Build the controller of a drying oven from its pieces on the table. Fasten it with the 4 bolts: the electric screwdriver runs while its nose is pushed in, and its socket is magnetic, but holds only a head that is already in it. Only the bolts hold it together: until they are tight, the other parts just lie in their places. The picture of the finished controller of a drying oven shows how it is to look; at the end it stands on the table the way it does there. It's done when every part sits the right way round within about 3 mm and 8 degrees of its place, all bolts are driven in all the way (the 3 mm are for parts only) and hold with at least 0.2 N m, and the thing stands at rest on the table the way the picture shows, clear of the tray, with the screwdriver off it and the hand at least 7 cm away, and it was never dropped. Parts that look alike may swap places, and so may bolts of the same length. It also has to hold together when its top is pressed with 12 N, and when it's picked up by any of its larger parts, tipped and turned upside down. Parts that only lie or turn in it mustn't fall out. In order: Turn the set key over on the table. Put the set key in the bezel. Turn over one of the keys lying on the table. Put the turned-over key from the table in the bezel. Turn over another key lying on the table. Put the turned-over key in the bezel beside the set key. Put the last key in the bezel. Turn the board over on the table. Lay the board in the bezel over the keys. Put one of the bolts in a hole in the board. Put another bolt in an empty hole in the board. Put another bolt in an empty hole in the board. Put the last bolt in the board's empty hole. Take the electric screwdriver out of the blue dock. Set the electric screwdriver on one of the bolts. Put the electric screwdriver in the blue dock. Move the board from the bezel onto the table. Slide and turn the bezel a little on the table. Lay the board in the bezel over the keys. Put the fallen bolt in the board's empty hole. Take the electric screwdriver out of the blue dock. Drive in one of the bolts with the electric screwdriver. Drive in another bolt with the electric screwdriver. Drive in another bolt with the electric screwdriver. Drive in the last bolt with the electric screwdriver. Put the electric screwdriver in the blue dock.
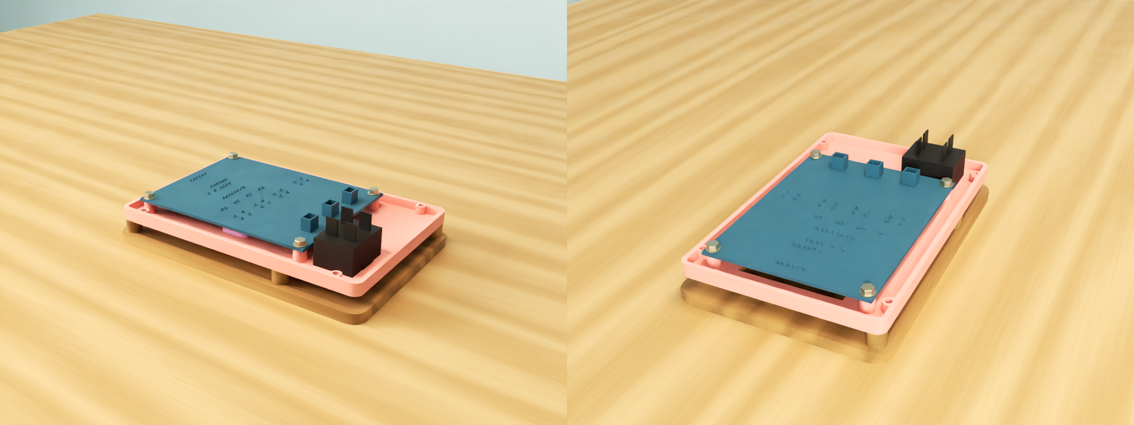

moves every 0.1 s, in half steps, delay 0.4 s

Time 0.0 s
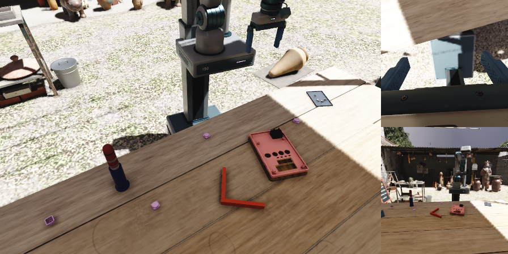C544 R568601458500600500406500466110e532504529

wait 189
R498500500 B500500497
R494500497500502500500 B501500492
R489500495500504500500 B502500484
R483500490500504500500 B503500477
R479500490500506500500 B503500471
R479500492500506500500 B504500466
R480500493500506500500 B504500461
R482500493500506500500 B505500456
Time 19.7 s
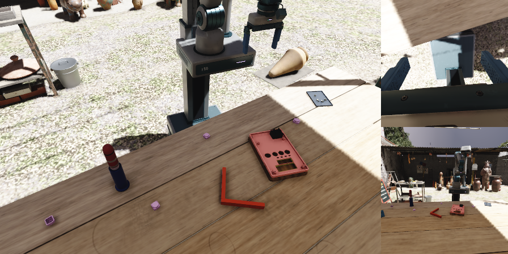C544 R562601455500600500404500472110e530504528

R482500494 B506500450
R482500497500504500500 B506500445
R482500495500506500500 B507500440
R482500498500506500500 B507500436
R484500499500504500500 B508499432
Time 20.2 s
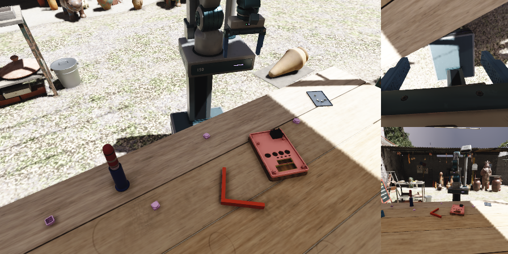C544 R544601447500600500401500490110e527504525

R484500499500504500500 B508499427
R484498500500504500500 B509499424
R485500501500504500500 B509499421
R490500502 B509499419
R490500502500502500500 B510499417
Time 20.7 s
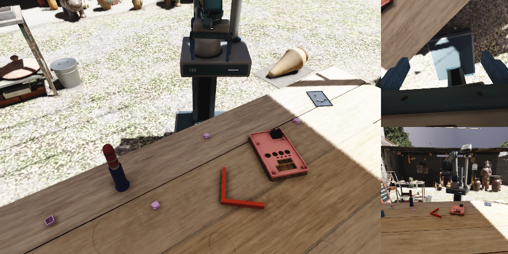C544 R514601441500600500401500517110e520504521

R491500505500502500500 B510499415
R492500502500502500500 B510499413
R495500503500502500500 B510499412
R497500503 B510499412
R497500500 B510499412
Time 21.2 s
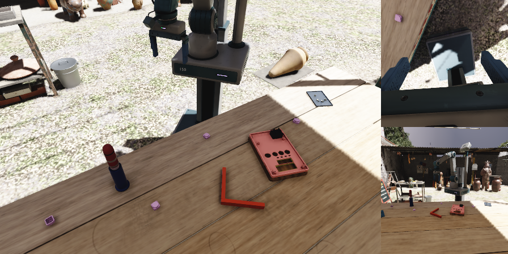C544 R475601445500600500414500551110e508504517

B510499413
B510499414
R503500500 B509499416
R504500498 B509499417
R505500496500498500500 B509499420
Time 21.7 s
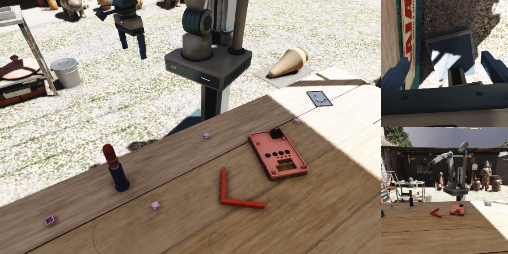C544 R442601460500600500435500576110e497504517

R503500495 B509499423
R505500493500498500500 B509499426
R505500491500498500500 B508499429
R505500491500496500500 B507499433
R505500489500496500500 B507499438
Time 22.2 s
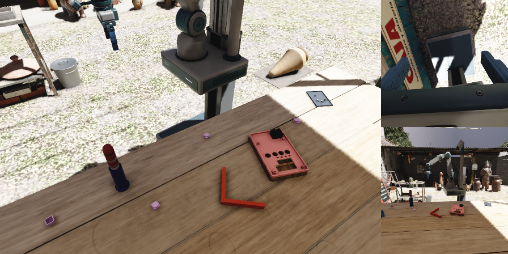C544 R419601482500600500460500592110e488504521

R506498489500496500500 B507499442
R506500487500496500500 B506499447
R505500484500496500500 B505499452
R507500482500496500500 B505499458
R504500482500496500500 B504499463
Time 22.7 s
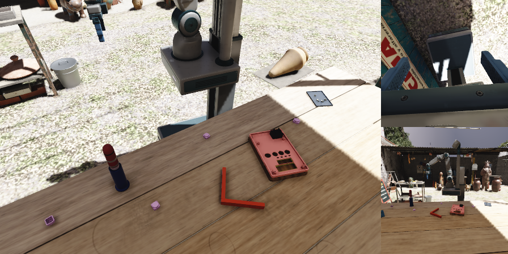C544 R405601502501600500481500598110e481504525

R504500482500494500500 B503499469
R505498482500494502500 B503499475
R505500482500494502500 B502499481
R504500480500496500500 B501499487
R506500479500496498500 B501499492
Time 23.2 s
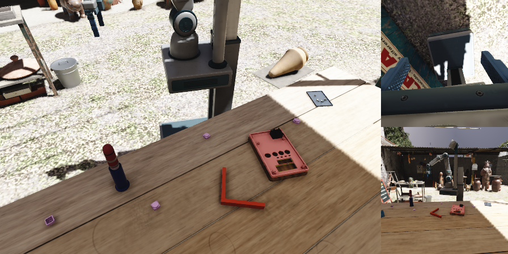C544 R400601512501600500491500600110e478504528

R506500479500494500500 B498499501
R505500473500492500500 B489499514
R512498462500490500500 B478499530
R518498454500488500500 B467498542
R515500457500488500500 B459498552
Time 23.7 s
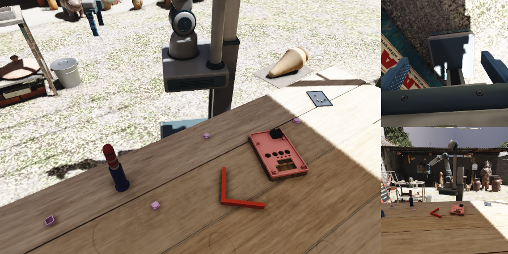C544 R399601512500600500491500600110e477504529

R517498462500490500500 B453497560
R516498468498492502500 B449497566
R516498475498492502500 B448497568
R510500487 B450497566
R500500498 B455497561
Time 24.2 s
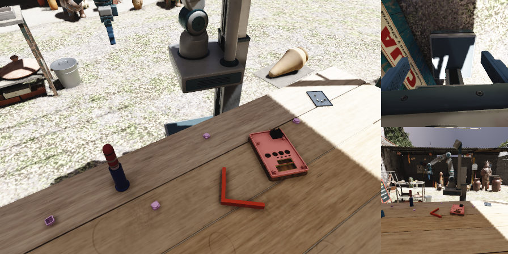C544 R423601489501600500467500594110e491504526

R492502508500502498500 B462498551
R482500520501506498500 B472499536
R469500530500510500500 B483499521
R462500536500514500500
R464502534500512500500
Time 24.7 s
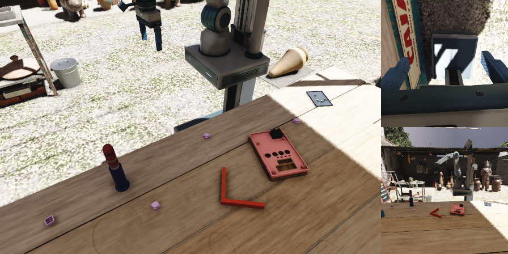C544 R466601473500600500441500581110e520504529

R474502525500508500500
R488500515500504500500
R500498506500502500500
R500500500
hold
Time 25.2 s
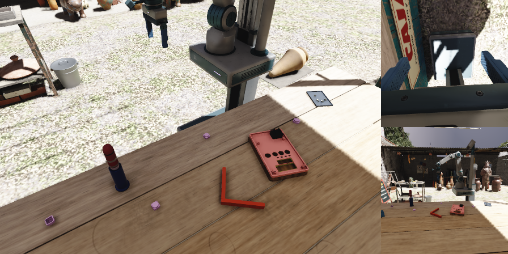C544 R466601481500600500445500584110e527504532

R500500500
R499500502
hold
R500500500
hold
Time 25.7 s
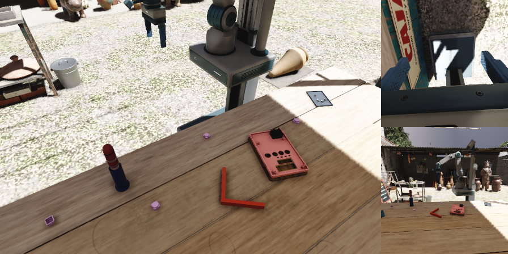C544 R467601481500600500446500584110e527504532

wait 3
E509501
E530503
E560507
E593511
E621514
E642516
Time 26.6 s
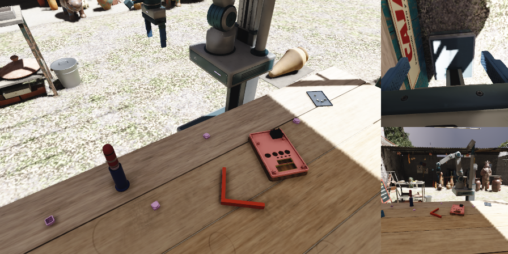C544 R467601481500600500446500584110e527504532

E654517
E657518
E651517
E634515
E609512
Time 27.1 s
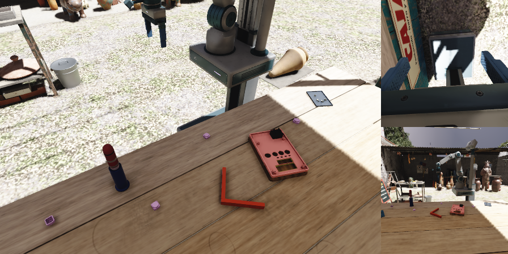C544 R467601481500600500446500584110e527504532

E578509
hold
hold
hold
hold
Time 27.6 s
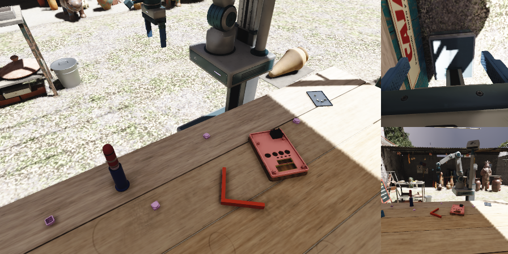C544 R467601481500600500446500584110e527504532

hold
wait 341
B495500499
R500500502 B482500497
R499498506500502500500 B467500492
R497496514 B454501484
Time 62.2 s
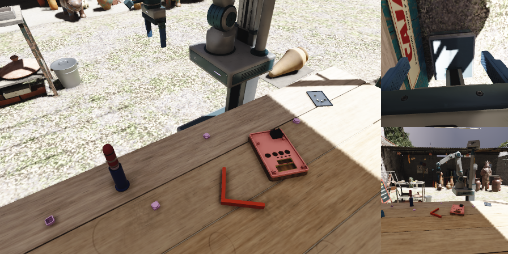C544 R467601481500600500446500584110e527504532

R489498516500504500500 B446502480
R489500514500506500500 B443502481
R497500506 B445502484
R502500498500500500500 B453502486
R503500492500498500500 B465502489
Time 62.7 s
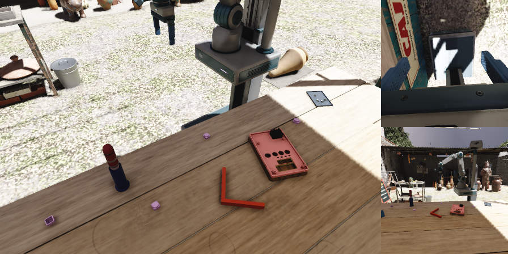C544 R478601491500600500447500585110e542504543

R504502490500498500500 B481502493
R504502486500496500500
R504502486500496500500
R506500487500496500500
R509498493
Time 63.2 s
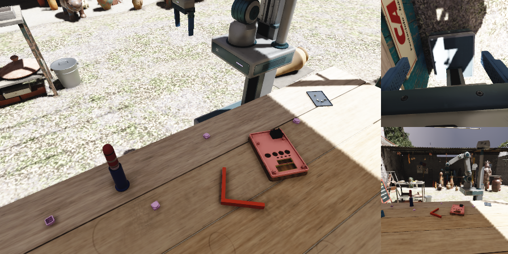C544 R496601508500600500452500588110e560504555

R505500497
hold
hold
hold
R498500502
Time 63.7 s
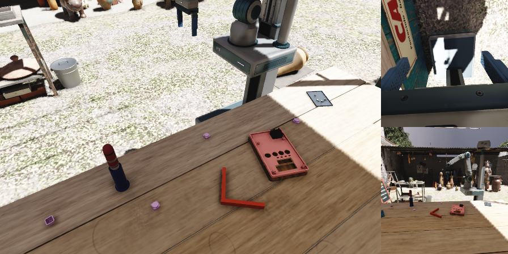C544 R498601506500600500450500586110e560504555

hold
R500500500 B500500500
hold
hold
hold
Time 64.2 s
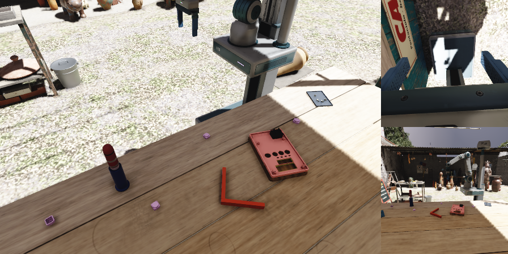C544 R497601506500600500450500586110e560504555

R502500500500500500460
R507502495500502502460
R516508490498504502460
R533516481497510506467
R553522471497514510500
R570530460494518511500
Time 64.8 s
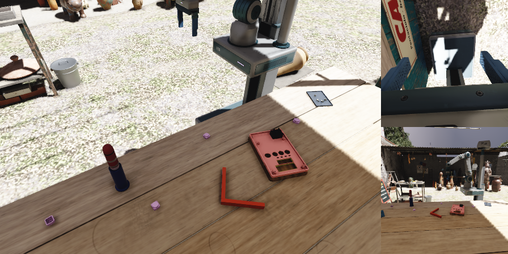C544 R498601506500600500450500586077e561504555

R580538453494522513500
R582542447494524515500
R585540444494524515500
R585540446494524515500
R582542447496526516500
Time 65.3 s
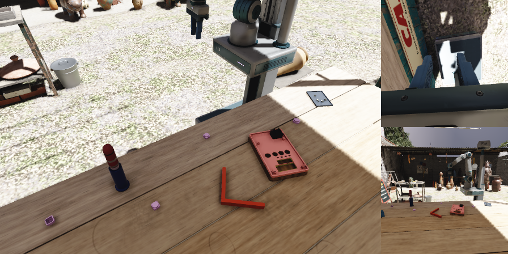C544 R511607498492600496461500592037e566503556

R584544447496526516500
R586544448496526516500
R584544447498524516500
R582544447498524516500
R582542447498526516500
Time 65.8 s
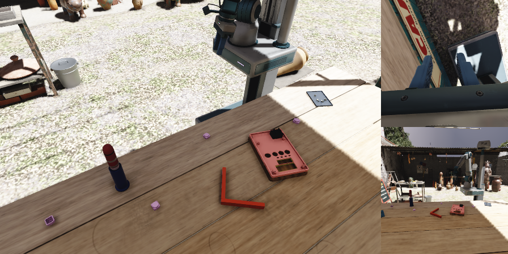C544 R533618483477597496482500598037e565504548

R582540447500526516500
R582540449500524516500
R582542449502524516500
R582542451502524514500
R582542451502524514500
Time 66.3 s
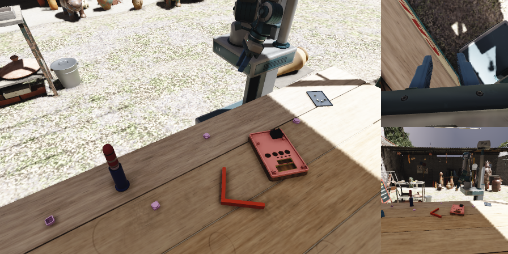C544 R554629471463593500502500600037e565509529

R582540451504524515500
R584540449504524515500
R585538446504524515500
R585534446506524517500
R587536446508524515500
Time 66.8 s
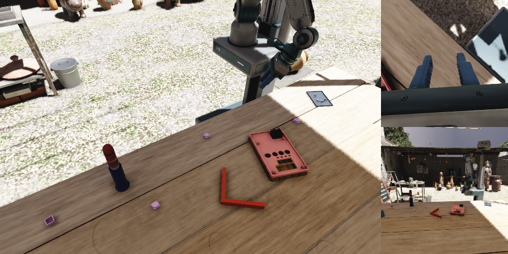C544 R578641456451586513527500596037e579529498

R584542447508524513500
R574546452506522513500
R560550460505518511500
R542550472503512507500
R525546483501506504500e533578493
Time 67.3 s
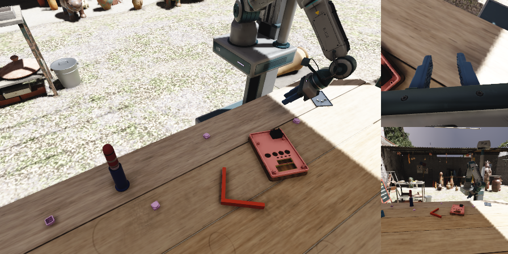C544 R599650443444578529546500589037e594551484

R511534492
R505522497
R500512498
hold
hold
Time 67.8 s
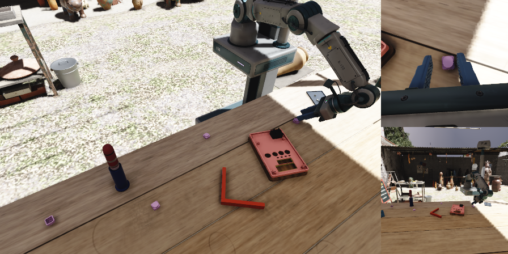C544 R614663434443571541559501581037e609583477

hold
hold
hold
hold
hold
hold
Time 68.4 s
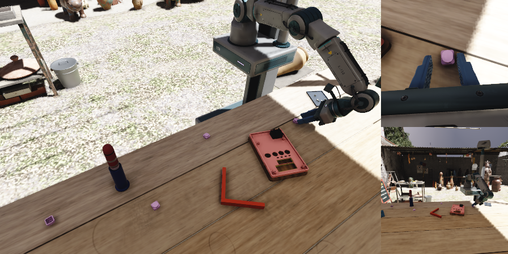C544 R614666433443571540558501581037e609584477

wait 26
R497498504
R495498507500502500500
R494500511
R494502511
R492506511
R492510511
R495514507
R498514502
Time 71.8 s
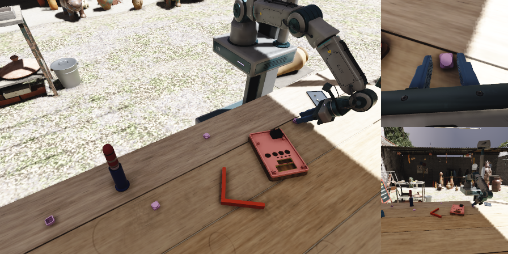C544 R614666435443571541559501581037e608582477

R500512498
R500510498
hold
hold
R500498500500502500480
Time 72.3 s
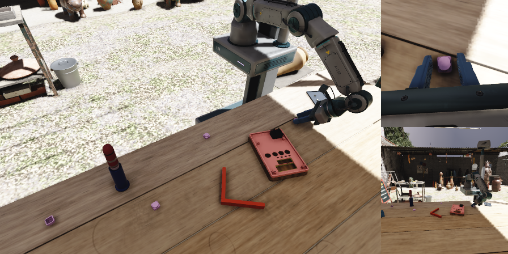C544 R612669436443571541559501581037e607582477

hold
hold
hold
hold
R500500502500500500493
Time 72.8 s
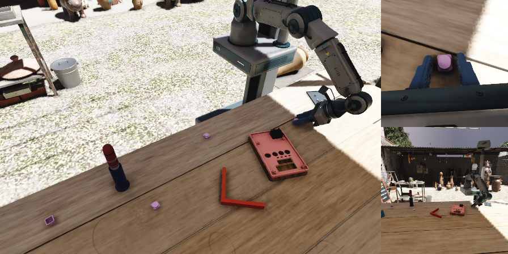C544 R612670436443571541560501580022e608583477

R500500502500500500504
hold
R500500500
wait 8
R500498500
R498494500499500496500
R498492500494500489500
R498490502484500482500
R500490502476500470500
R500490502471500460500e450388523
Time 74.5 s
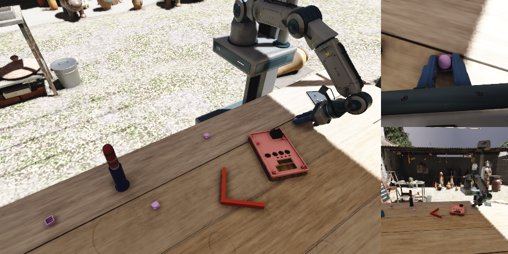C544 R613670436443571541560501580022e608583477

R500494502467500451500e456382538
R500496502463500448500e463388547
R500494500461502448500
R498496500461502448500
R500498500461500448500
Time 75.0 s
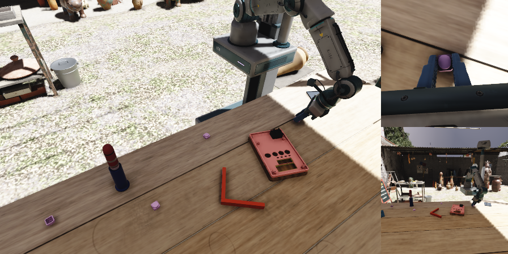C544 R612668437464590526560501580022e600563479

R502498500461500448500
R502500498461500448500
R501504496461500446500
R500506498461498446500
R500502498461498448500
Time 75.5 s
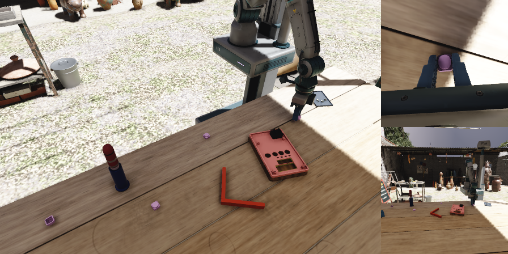C544 R613667437515598488560501580022e578538489

R503500496463500450500
R505500497468500455500
R503502496475500464500e379620515
R503504496481500475500
R504506499490500486500
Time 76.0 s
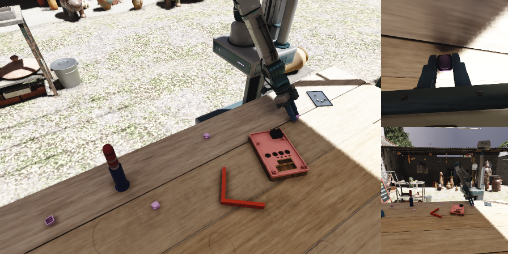C544 R613668436555572458560501580022e534554488

hold
R500502500
hold
hold
hold
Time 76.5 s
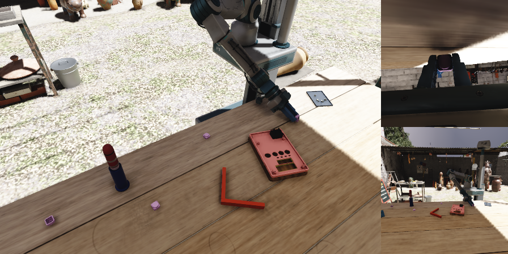C544 R613668436567554449561500579022e516574490

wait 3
R500502500
hold
R500502500
R500502500
R500504502
hold
hold
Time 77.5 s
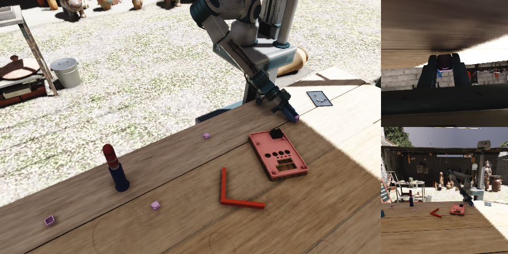C544 R613669436567554449561500580022e516574490

R500500500500500500515
hold
hold
hold
hold
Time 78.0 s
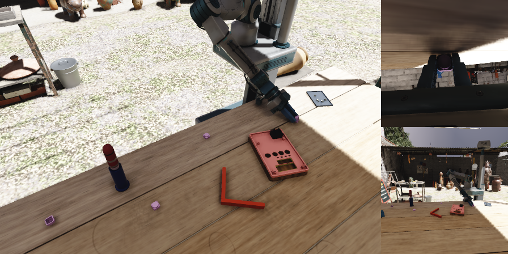C544 R613669436567554449561500580022e516575490

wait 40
R500498500502500500500
R500496500507500507500
R500492500512496516500
R500488500517490523500
R500486500518478529500
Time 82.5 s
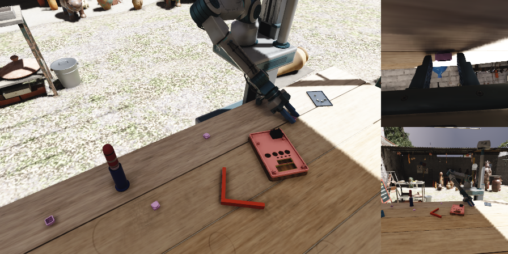C544 R613669436567554449561500580037e516574490

R500486502516460531500
R500490502514444530500
R496496501508430525500
R498498502505420521500e487562480
R495498503503416521500
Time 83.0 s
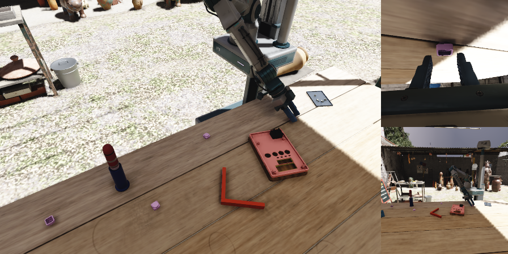C544 R613667436560571464550500586037e526560489

R495498503499414520500
R499500504495414520500e546536464
R497502504493416519500
R497502504490416517500
R499500504486416514500e554506477
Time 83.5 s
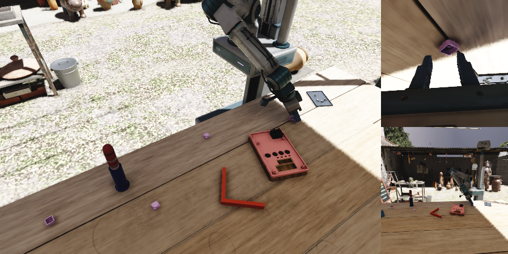C544 R612666437551585508484501599037e527568485

R497500504484416512500
R495498503484416512500
R497498504482416510500e533492493
R498498502481416505500
R496500501480416501500
